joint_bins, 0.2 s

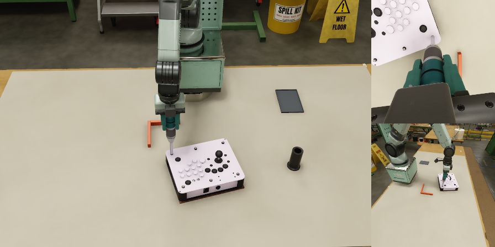R joints 9 32 3 112 -2 36 -9, 441 -86 206, -1 0 -100, 6 -100 0, 33. Camera 1419 -57 1168, -71 2 -70, 2 100 0

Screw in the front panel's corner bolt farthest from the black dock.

128 128 128 128 128 128 128 0
